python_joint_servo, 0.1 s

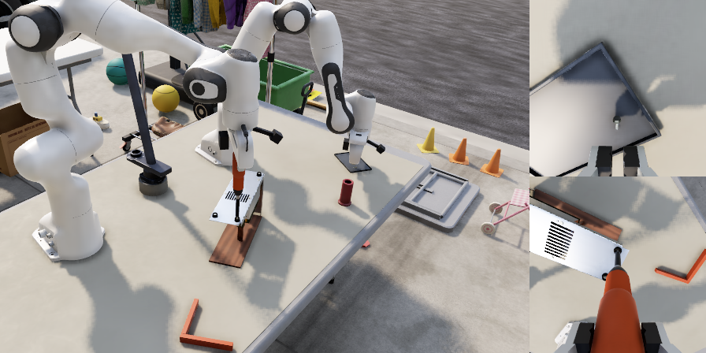R joints 7 -14 20 129 6 64 -23, 481 -126 359, 1 1 -100, 74 -67 0, 35. L joints -32 25 0 137 0 18 -8, 477 619 40, 0 0 -100, 40 -92 0, 8. Camera 1164 -1007 1012, -48 70 -53, 80 59 6
right.servo_j([0.128, -0.236, 0.355, 2.248, 0.100, 1.109, -0.403])
right.gripper.move(0.035)
left.servo_j([-0.555, 0.430, 0.001, 2.399, -0.006, 0.312, -0.141])
left.gripper.move(0.008)

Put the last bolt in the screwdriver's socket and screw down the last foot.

right.servo_j([0.128, -0.238, 0.356, 2.253, 0.099, 1.100, -0.403])
right.gripper.move(0.000)
left.gripper.move(0.009)
